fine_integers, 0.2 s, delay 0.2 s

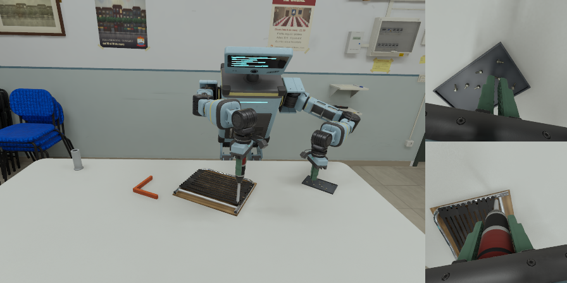R 669 -121 191, -1 1 -100, 88 -47 -1, 37. L 458 283 33, 0 0 -100, -100 -4 0, 7. Base. Camera 1504 -263 654, -92 3 -38, 3 100 2
66905,-12058,19074,-26869,-16080,102,3729,45758,28304,3340,22573,-21784,-17,750,0,0,0

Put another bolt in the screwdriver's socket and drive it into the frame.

66871,-12053,19231,-26872,-16082,106,28,46522,28182,3763,12842,-28662,39,875,3,-24,-1
